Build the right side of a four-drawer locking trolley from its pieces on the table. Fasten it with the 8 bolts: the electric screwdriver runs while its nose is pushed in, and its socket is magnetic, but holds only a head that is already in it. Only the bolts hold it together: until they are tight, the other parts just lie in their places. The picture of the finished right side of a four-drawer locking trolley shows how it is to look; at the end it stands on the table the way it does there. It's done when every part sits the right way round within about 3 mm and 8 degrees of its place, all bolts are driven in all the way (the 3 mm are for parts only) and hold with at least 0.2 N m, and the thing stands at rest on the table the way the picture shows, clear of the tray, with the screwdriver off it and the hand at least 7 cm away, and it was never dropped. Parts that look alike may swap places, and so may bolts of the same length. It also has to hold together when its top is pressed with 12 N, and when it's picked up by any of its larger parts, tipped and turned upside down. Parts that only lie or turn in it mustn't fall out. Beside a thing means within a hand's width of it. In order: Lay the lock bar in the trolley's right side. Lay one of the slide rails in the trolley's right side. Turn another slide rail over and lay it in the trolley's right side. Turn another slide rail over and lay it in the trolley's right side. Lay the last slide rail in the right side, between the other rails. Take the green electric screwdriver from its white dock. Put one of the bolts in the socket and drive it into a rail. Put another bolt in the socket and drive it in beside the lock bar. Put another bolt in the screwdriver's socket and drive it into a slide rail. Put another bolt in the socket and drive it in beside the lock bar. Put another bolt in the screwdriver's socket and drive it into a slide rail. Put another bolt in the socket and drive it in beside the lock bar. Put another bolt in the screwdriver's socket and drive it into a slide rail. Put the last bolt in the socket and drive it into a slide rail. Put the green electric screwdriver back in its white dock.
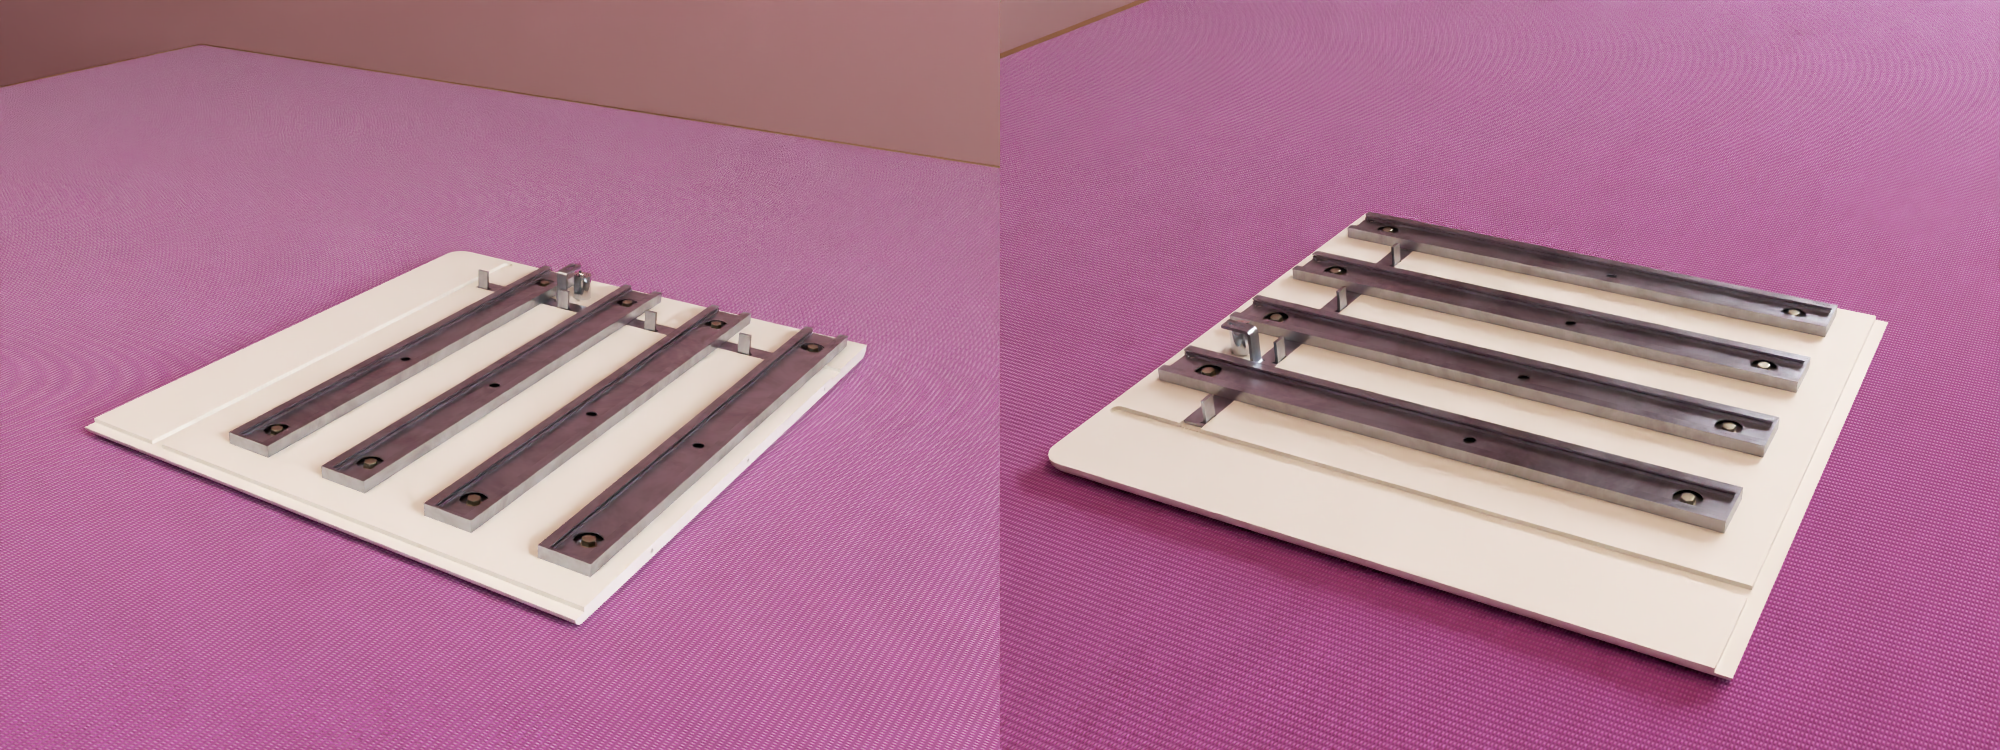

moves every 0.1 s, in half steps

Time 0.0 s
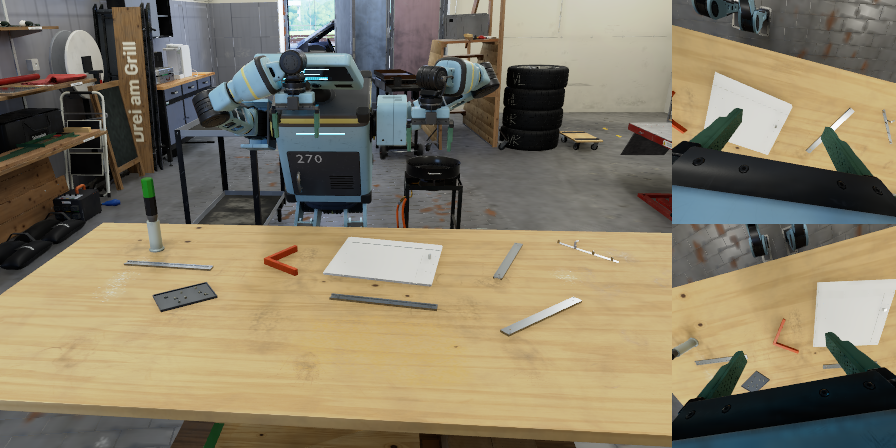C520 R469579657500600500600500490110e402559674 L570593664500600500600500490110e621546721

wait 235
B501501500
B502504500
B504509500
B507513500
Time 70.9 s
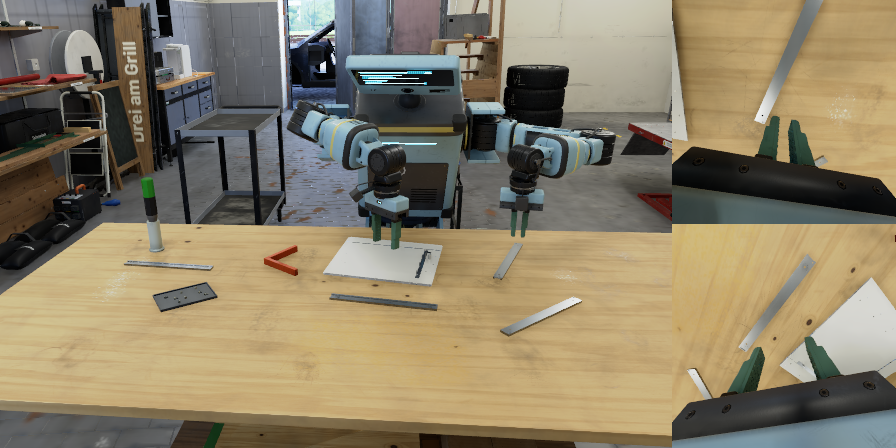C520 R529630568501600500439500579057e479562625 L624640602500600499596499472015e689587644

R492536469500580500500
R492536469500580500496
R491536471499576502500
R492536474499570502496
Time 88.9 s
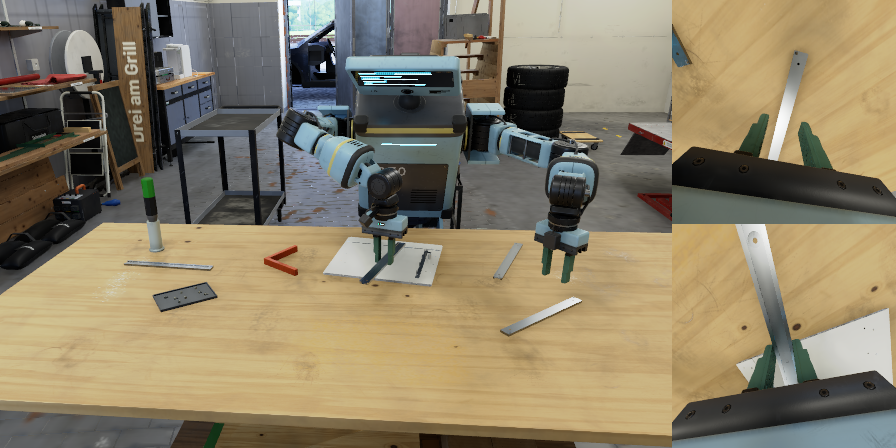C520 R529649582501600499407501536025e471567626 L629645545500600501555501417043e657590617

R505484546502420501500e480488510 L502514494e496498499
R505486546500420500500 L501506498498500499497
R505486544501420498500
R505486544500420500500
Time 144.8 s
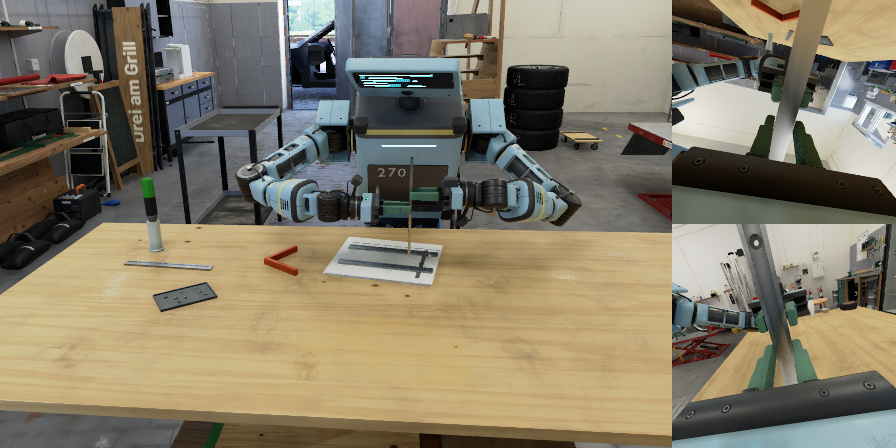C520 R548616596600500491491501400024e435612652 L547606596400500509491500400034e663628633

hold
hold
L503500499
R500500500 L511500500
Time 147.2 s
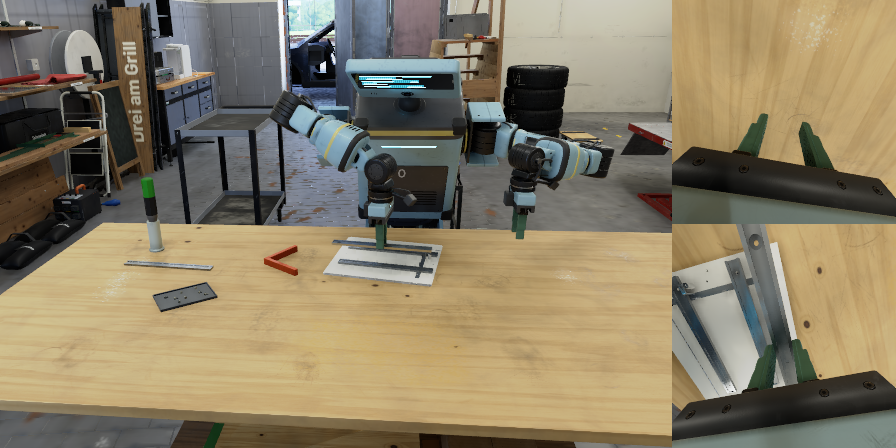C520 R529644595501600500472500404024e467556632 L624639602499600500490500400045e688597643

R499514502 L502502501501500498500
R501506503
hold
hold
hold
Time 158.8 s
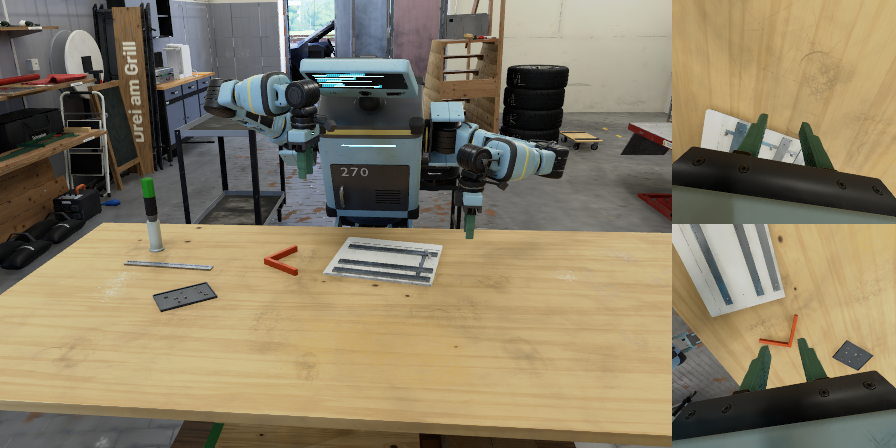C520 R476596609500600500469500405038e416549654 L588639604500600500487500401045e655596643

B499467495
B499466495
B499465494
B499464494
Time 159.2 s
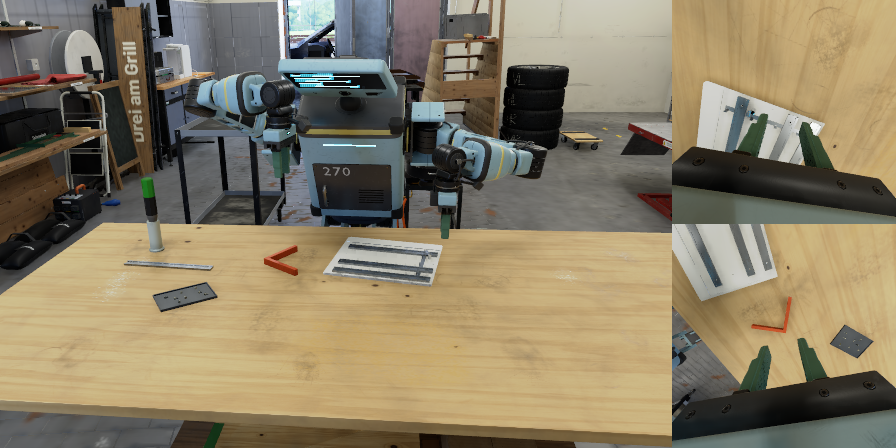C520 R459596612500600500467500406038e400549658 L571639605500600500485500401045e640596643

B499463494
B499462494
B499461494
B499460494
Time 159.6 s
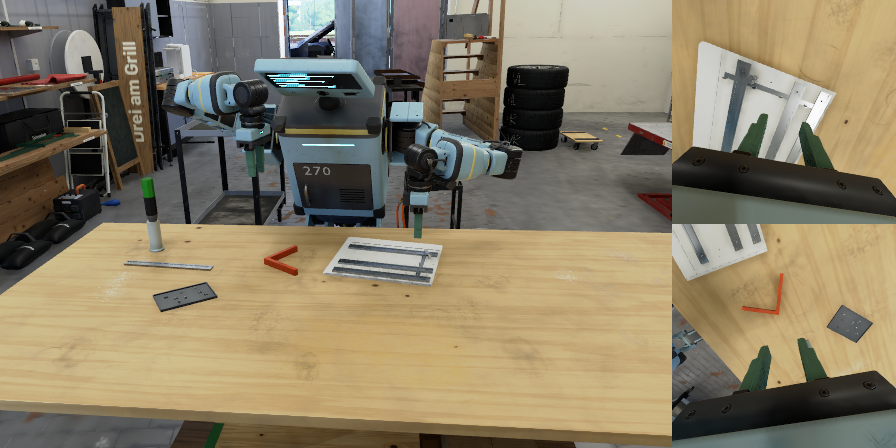C520 R441596616500600500465500406038e383549663 L553639607500600500484500401045e622596644

B499460494
B499460494
B499460494
B499459494
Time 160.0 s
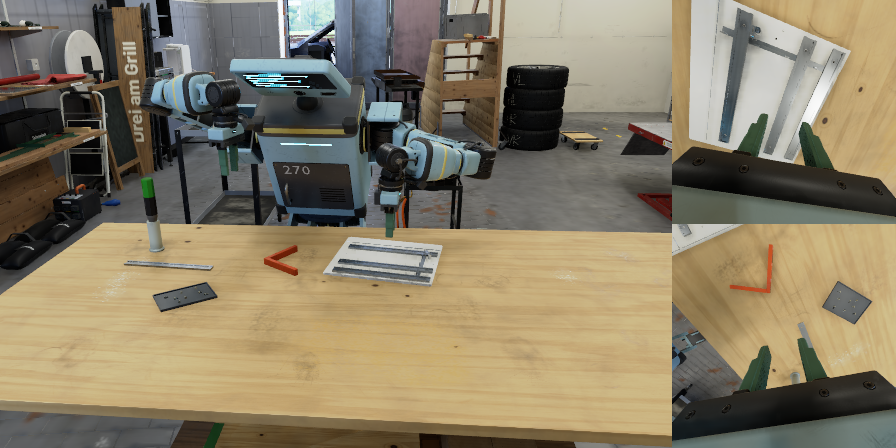C520 R421596620500600500464500407038e364549669 L533639610500600500482500402045e603596645

B498459494
B498459494
B499460493
B499460493
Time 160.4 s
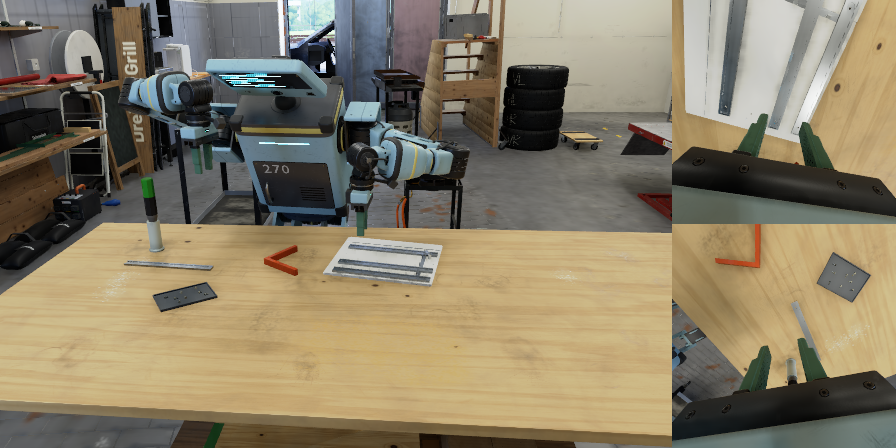C520 R402596626500600500462500408038e346549675 L514639613500600500480500402045e584596647

B499461494
B499461494
B499462494
B499463494
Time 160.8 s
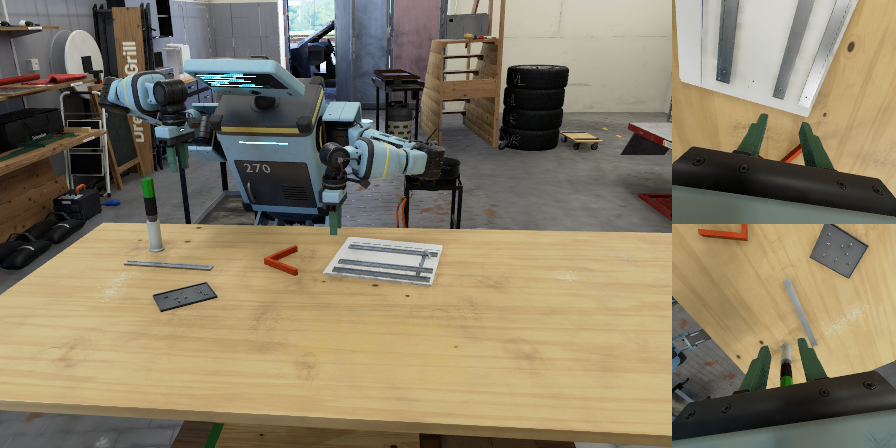C520 R384596631500600500460500408038e328549681 L495639616500600500478500402045e566596648

B499463495
B499464495
B499465495
B499467495
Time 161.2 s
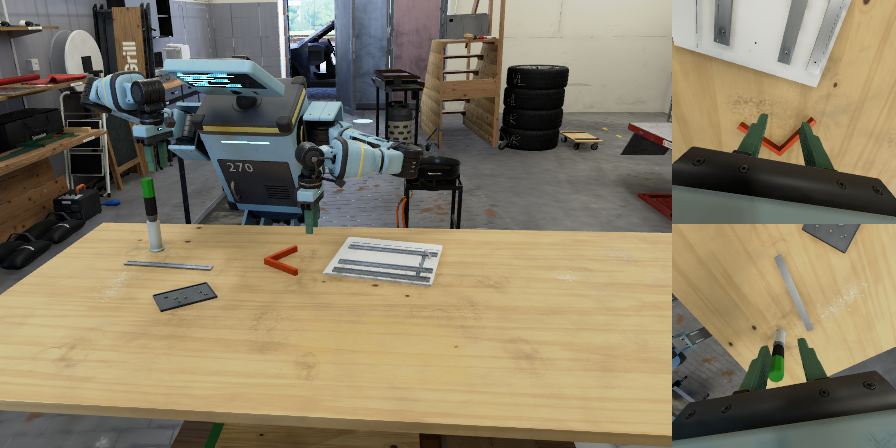C520 R369596635500600500459500409038e312549687 L480639618500600500477500403045e549596650

B499468495
B499470495
B499471495
B499472496
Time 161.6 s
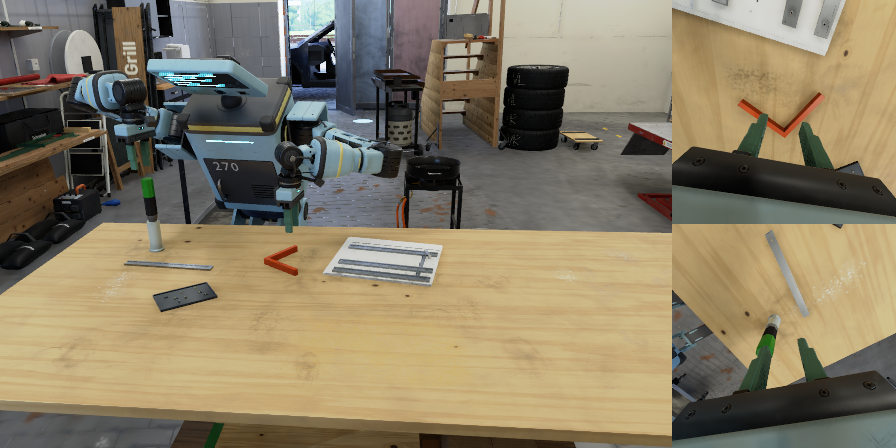C520 R354596639500600500457500410038e298549692 L465639621500600500475500403045e535596652

B499474496
B500476496
B500477496
B499479497
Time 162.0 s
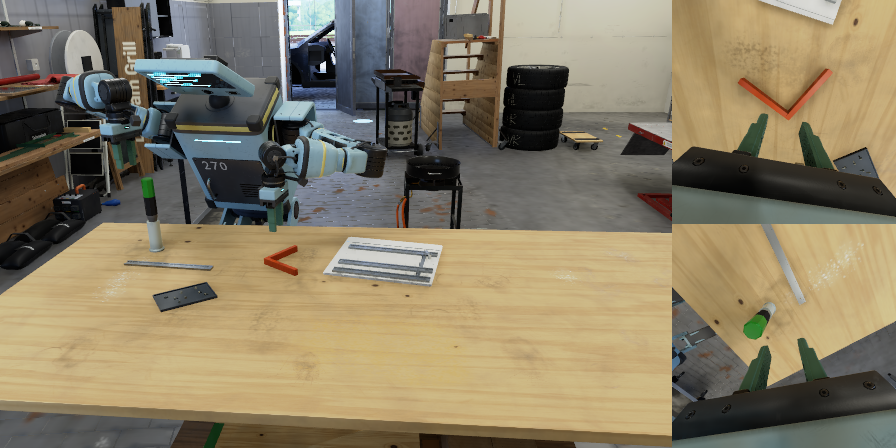C520 R341596643500600500456500410038e287549697 L452639624500600500474500403045e523596654

B499481497
B500483497
B500485498
B500488498
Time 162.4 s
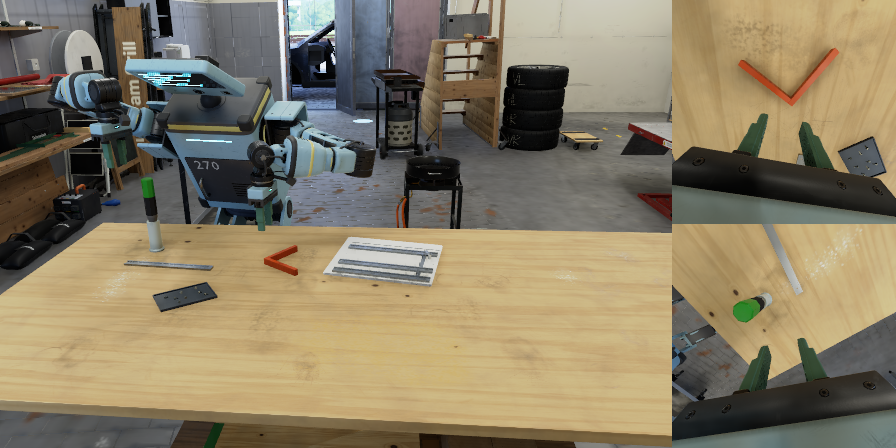C520 R334596646500600500456501410038e280549700 L444639626500600500473500404045e515596655

B500490498
B500491499
B499493499
B499496499
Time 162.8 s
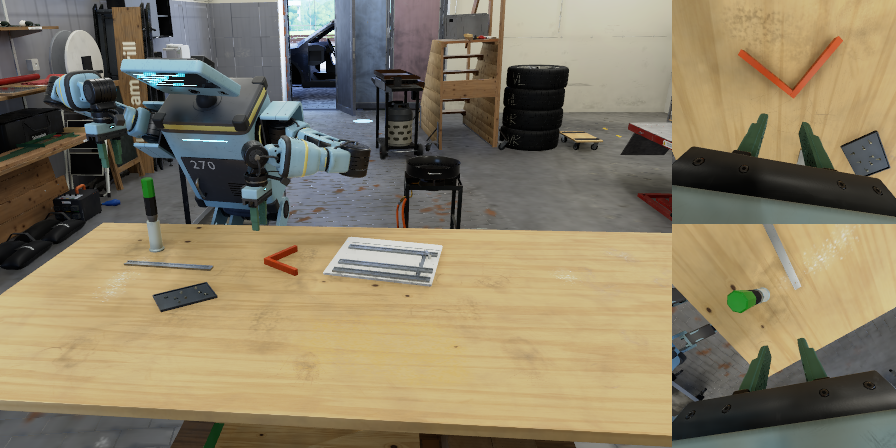C520 R330596647500600500455501411038e276549702 L440639626500600500473500404045e511596656

B500498500
hold
hold
hold
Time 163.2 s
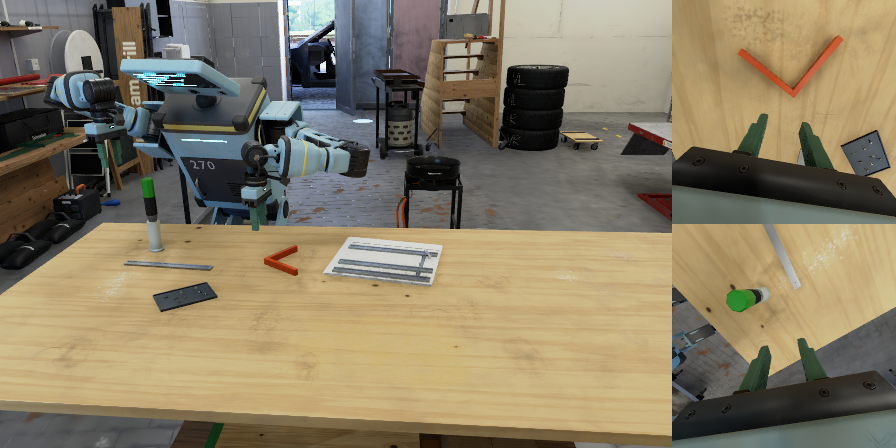C520 R330596647500600500455501411038e275549702 L440639626500600500473500404045e511596656

hold
hold
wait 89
L492500499
L482502498
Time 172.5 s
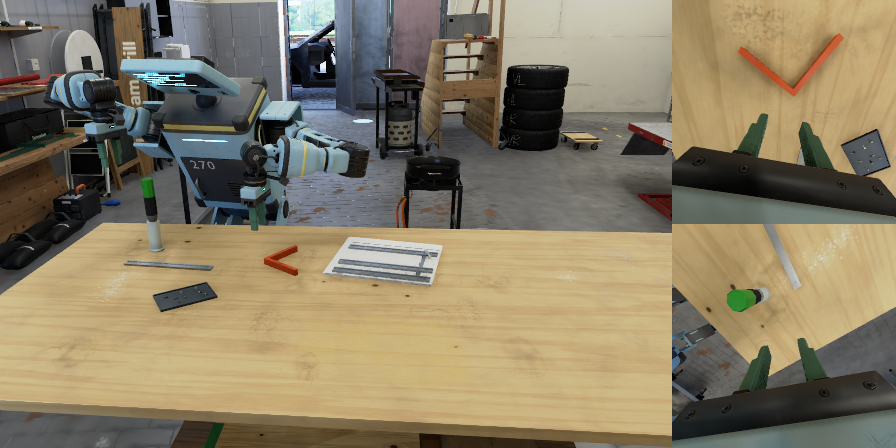C520 R330596647500600500455500411038e275549702 L439639626500600500473500404045e510597655

L462502493500498500500
L441504487500496500500
L423502483500496500500
L413502481500496500500
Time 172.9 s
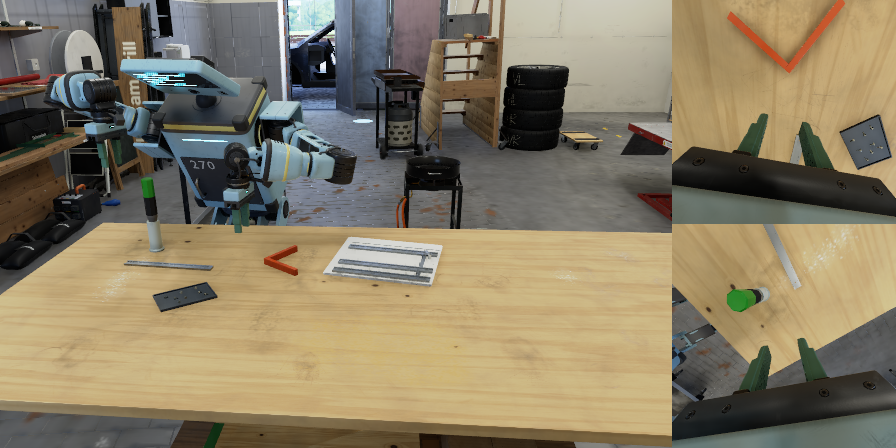C520 R330596647500600500455500411038e275549702 L426640624500600501475500403045e500599648

L407504481500496500500
L405506481498496499500
L407508481498494499500e413502464
L409510480
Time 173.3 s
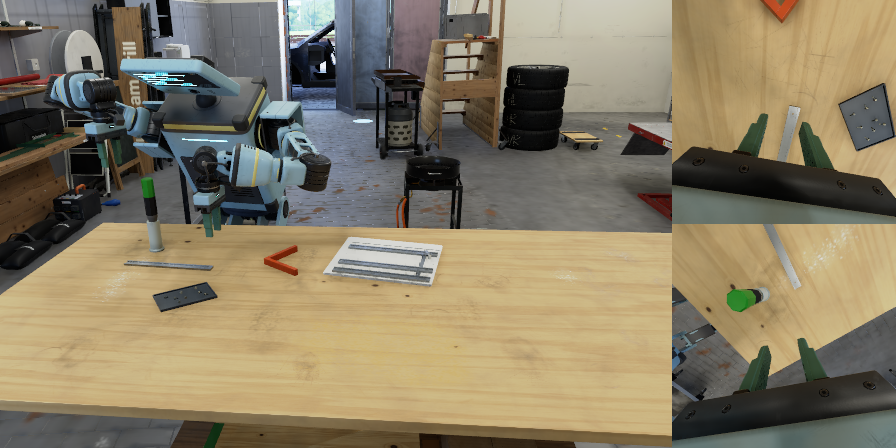C520 R330596647500600500455500411038e275549702 L408641620500600500479500402045e481601638

L414510484499496502500
L421512489499496502500
L439516491
L460522494500498500500
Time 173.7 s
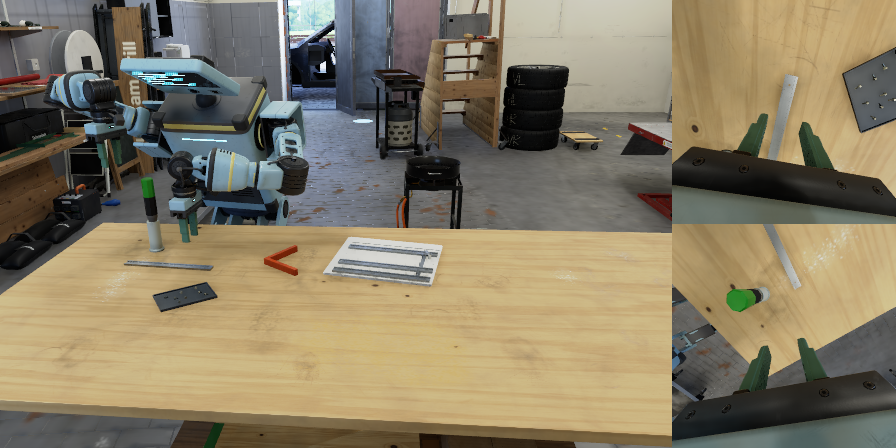C520 R330596647500600500455500411038e275549702 L390644617500600500481500402045e465602634

L480520497
L494514500
L500508500
hold
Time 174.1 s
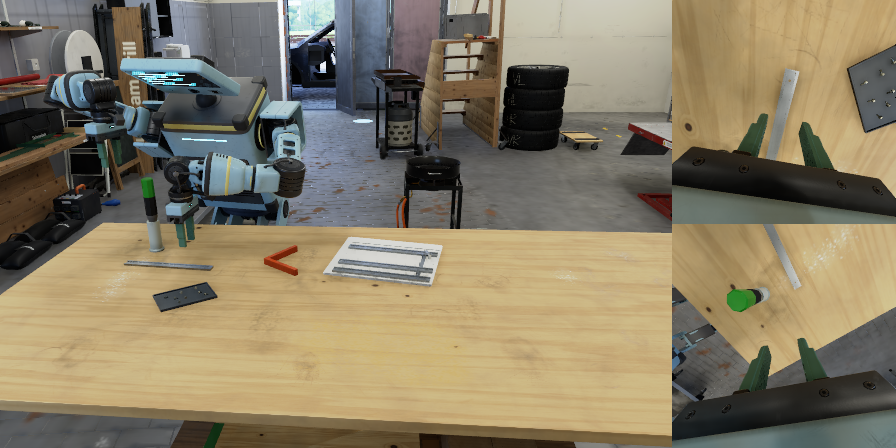C520 R330596647500600500455500411038e275549702 L389647617500600500482500402045e463604634

hold
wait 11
L500504500
L499514502
L499532502
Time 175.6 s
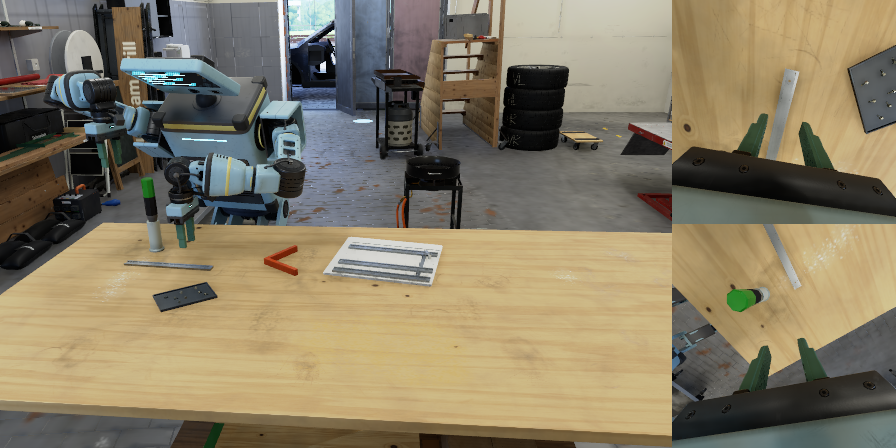C520 R330596647500600500455500411038e275549702 L389648617500600500482500402045e463604634

L499552502
L500562500e504524506
L500562500
L500550500
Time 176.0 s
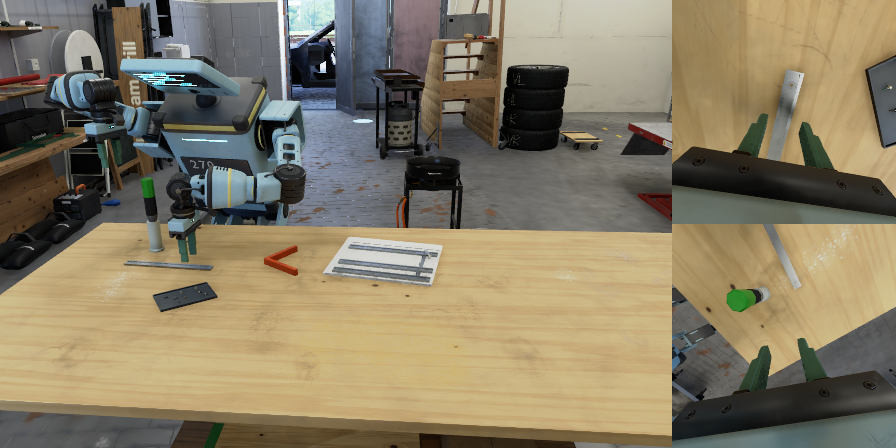C520 R330596647500600500455501411038e275549702 L389659617500600500482500402045e463610636

L499538502
L500526500
L500516500
L500508500
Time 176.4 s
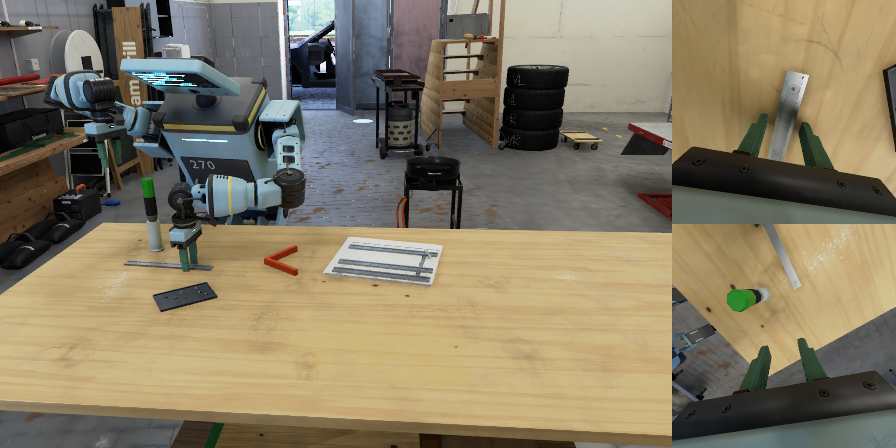C520 R330596647500600500455500411038e275549702 L388667617500600500481500402045e463613637

hold
L500502500500498500466
hold
L500500500500500500500
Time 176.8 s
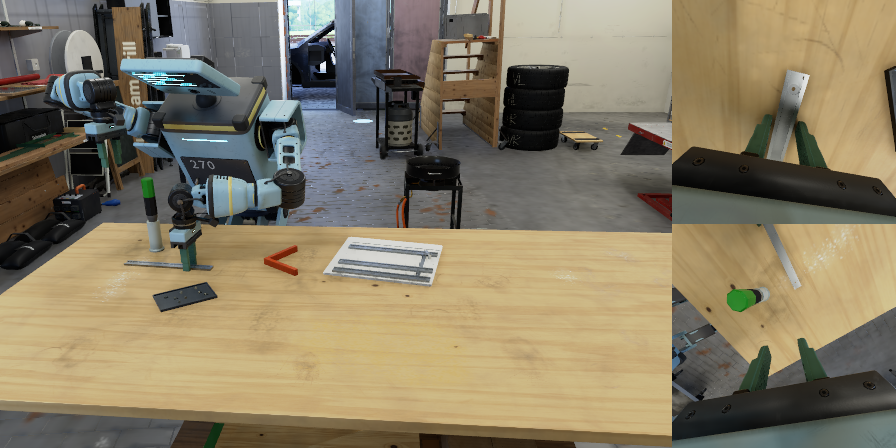C520 R330596647500600500455500411038e275549702 L388667617500600500482500402027e463613637

hold
hold
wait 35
L500496500
L502488501
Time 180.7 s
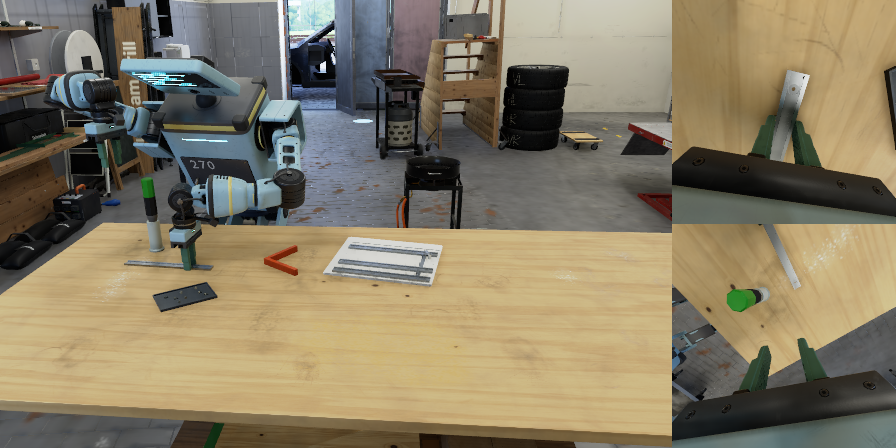C520 R330596647500600500455500411038e275549702 L388667617500600500482500402025e463613637

L504474501500498500500
L510460502500494500500
L523454502499484502500
L544456503499470502500
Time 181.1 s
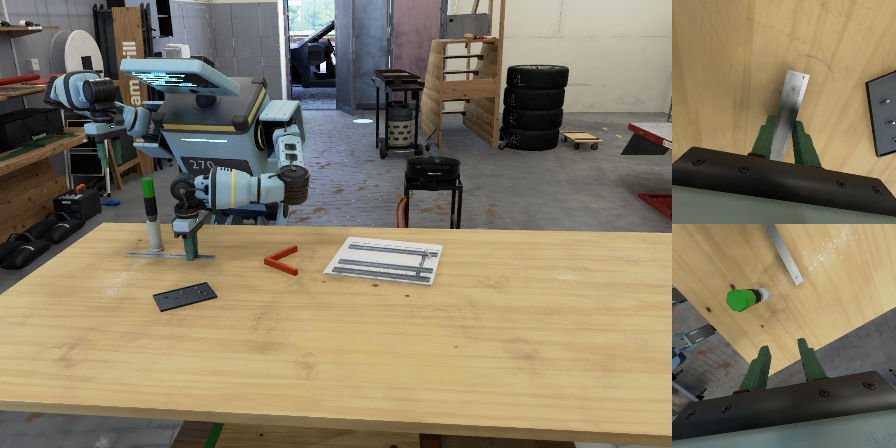C520 R330596647500600500455500411038e275549702 L392658617500600499491499400025e466610636

L568464506500454500500e565484509
L593474508502440501500
L605482510502432501500
L609486512502430501500
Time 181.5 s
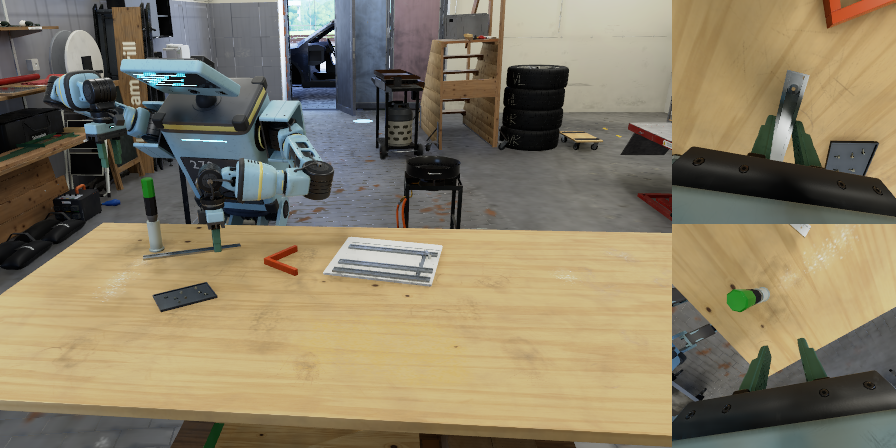C520 R330596647500600500455500411038e275549702 L412653619500600499536500407025e483608640

L609486510500428500500
L609488510501428498500e595480549
L607486509501428498500
L606484506500428500500
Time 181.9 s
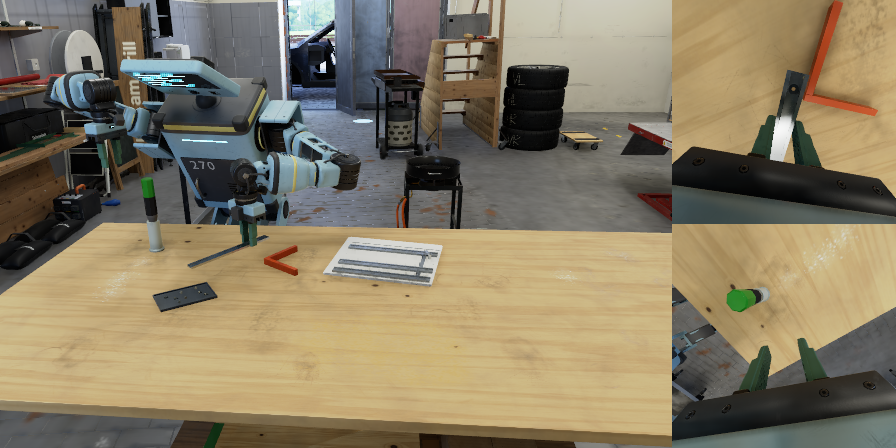C520 R330596647500600500455500411038e275549702 L436650621500600499579499439025e504604651

L606486506500430500500
L606488506502430501500
L608488507500428500500
L607486509500428500500
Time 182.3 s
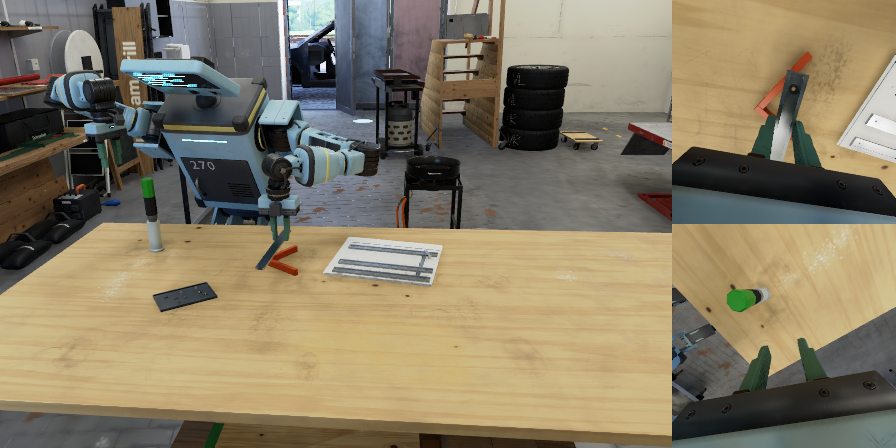C520 R330596647500600500455500411038e275549702 L459648623500600500599500489025e520598666

L607486511500430500500
L605488508498430499500
L605488508498430499500
L605486508498430499500
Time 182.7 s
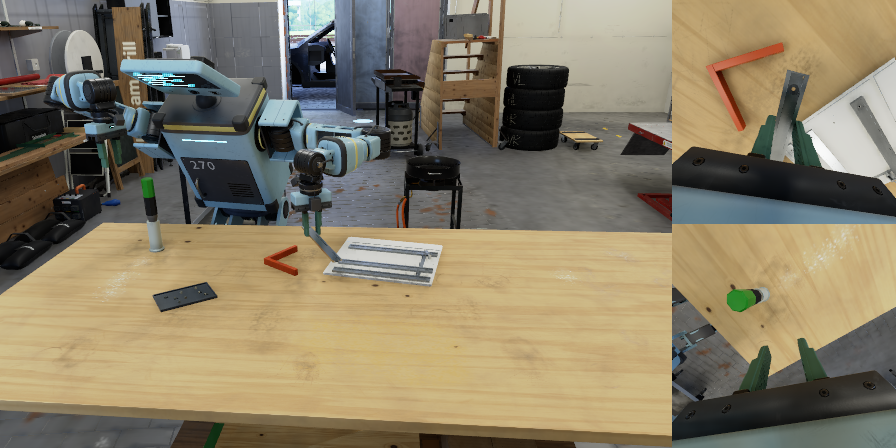C520 R330596647500600500455500411038e275549702 L482645625500600500591500542025e530589683

L607486509500428500500
L608486507500428500500
L606488506498430499500
L600492504499434497500e510482544
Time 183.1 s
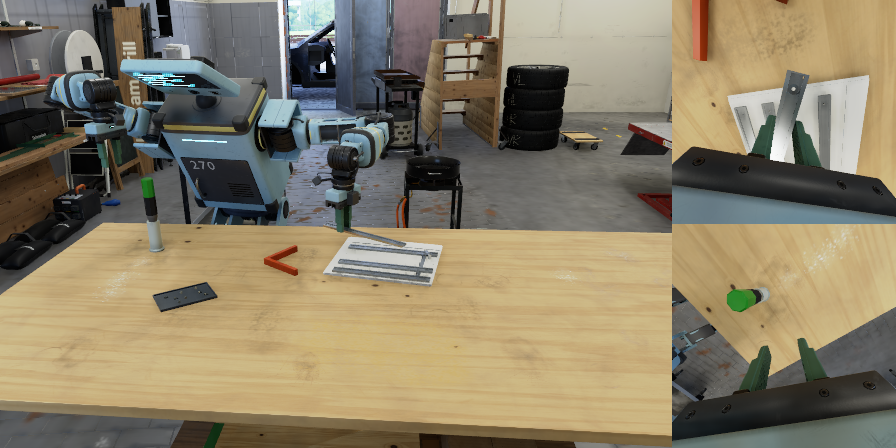C520 R330596647500600500455500411038e275549702 L506643626500600500556500583025e534581697

L588498504499442497500
L566506505498454499500
L543512505500470500500
L523512502501486498500
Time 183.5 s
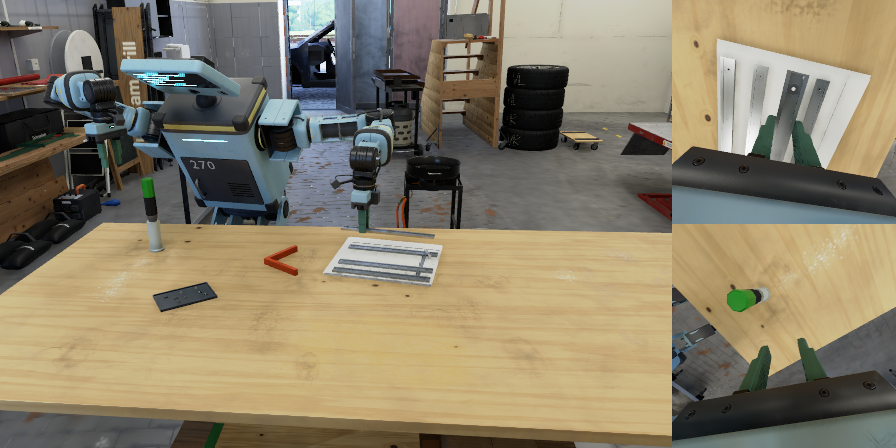C520 R330596647500600500455500411038e275549702 L518644627500600500529500596025e535579702

L508510501501496498500
hold
hold
hold
L500500500
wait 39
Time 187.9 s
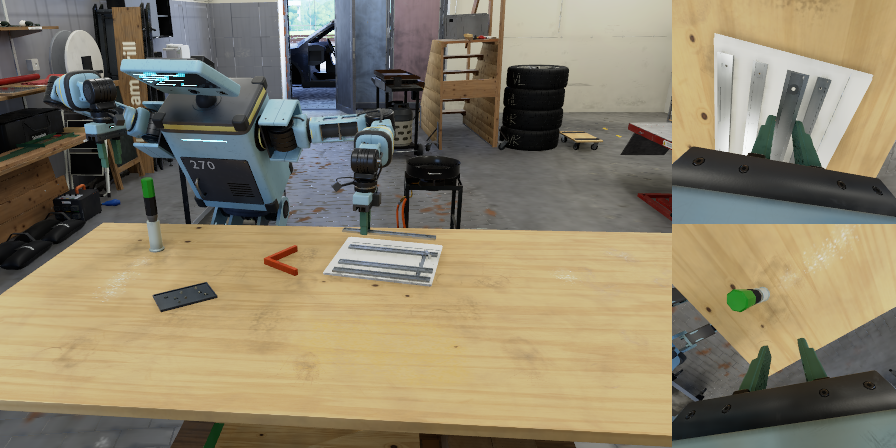C520 R330596647500600500455500411038e275549702 L519645627500600500528500596025e535579702

L500504500
L501520503
L501538503
L501558503
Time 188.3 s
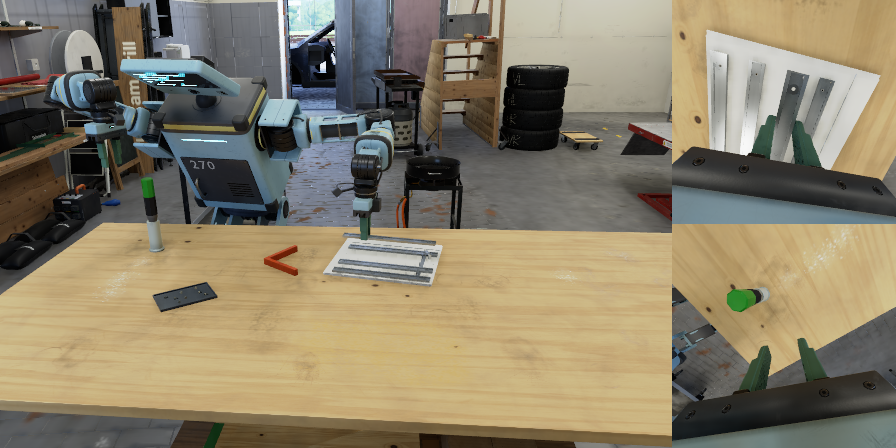C520 R330596647500600500455500411038e275549702 L519651627500600500529500596025e535579701

L501568503
L502558501
L502542501498498499500
L500528500
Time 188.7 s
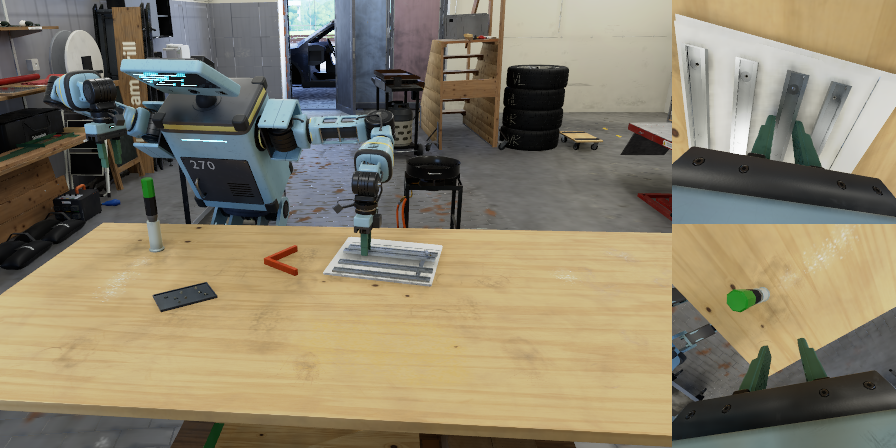C520 R330596647500600500455500411038e275549702 L519663628500600500528500596025e535581699

L500518500
L500512500
L500506500
hold
hold
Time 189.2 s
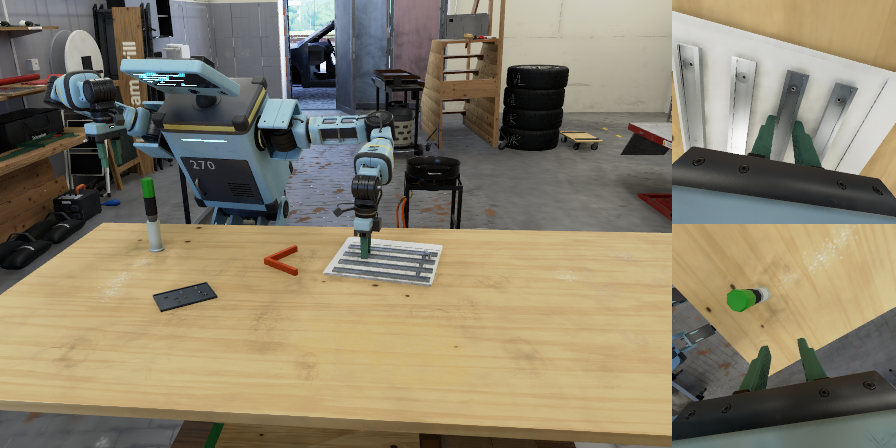C520 R330596647500600500455500411038e275549702 L519665628500600500528500596025e535581698

hold
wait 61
L499502502501500498514
L499504502500500500500
hold
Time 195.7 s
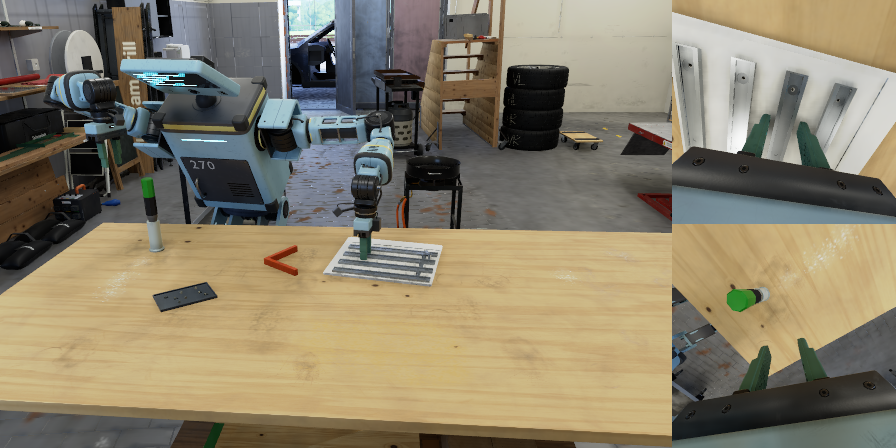C520 R330596647500600500455500411038e275549702 L519665628501600500528500596039e535581698

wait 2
L500498500
L500488500
L500470500500500500500
L496454501500502500504
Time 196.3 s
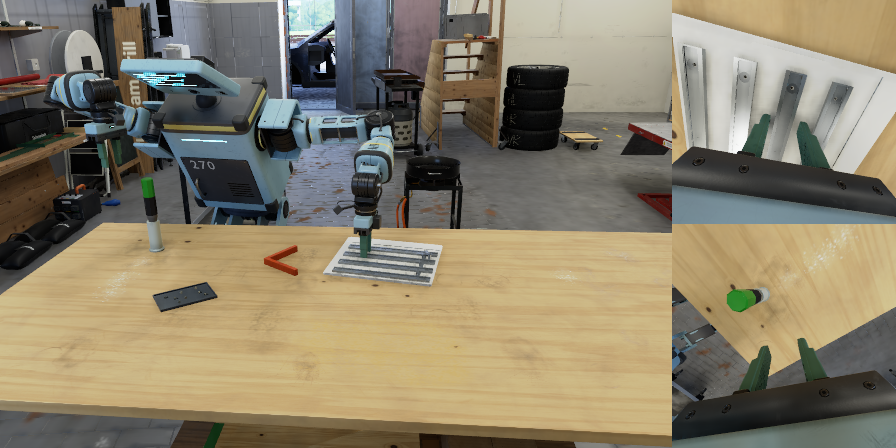C520 R330596647500600500455500411038e275549702 L519662628500600500528500596039e535581699

L482448504500504500500
L464448506500508500500
L442454509500514500500e501504503
L421462512502518501500
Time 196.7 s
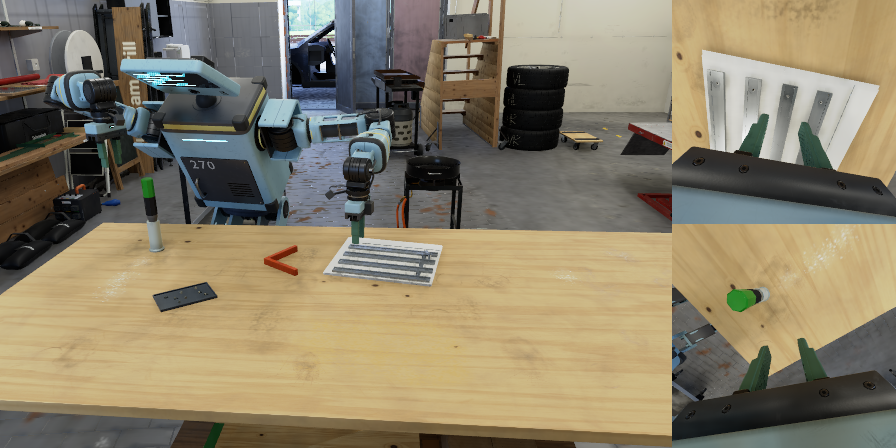C520 R330596647500600500455500411038e275549702 L512651629501600499534500594043e535579701

L408466514502522501500
L403466514500524500500
L403466514500524500500
L403468514502522501500
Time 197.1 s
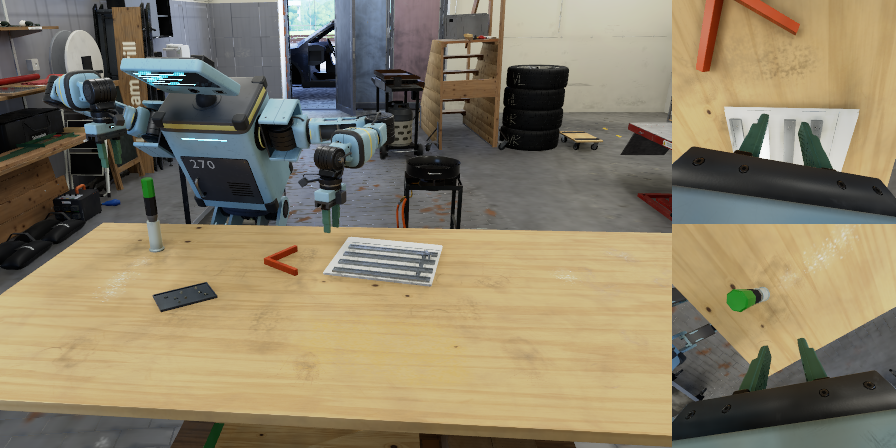C520 R330596647500600501455501411038e275548702 L494644632501600499548500588043e534582696

L403470514502522501500
L401470515500524500504
L400470517500524500500
L403470516502522501500
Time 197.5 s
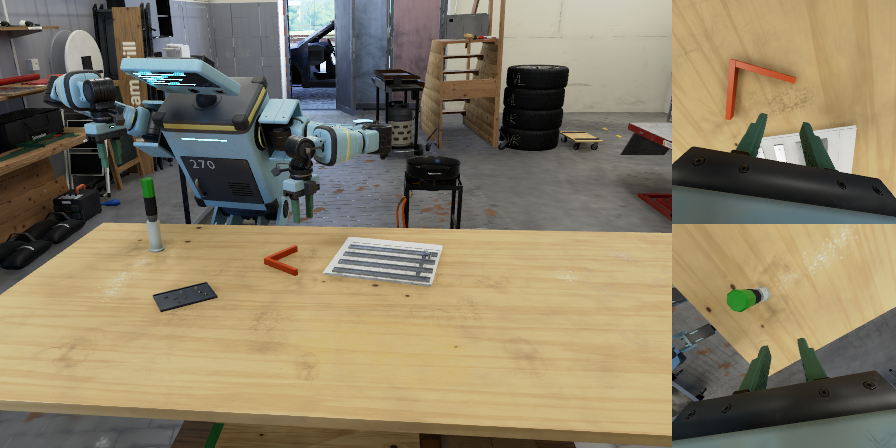C520 R330596647500600500455500411038e275548702 L470637636501600499564500577047e530587683

L402470513502522501500
L400468513500524500500
L402468513500524500500e436520411
L407468517502524501500
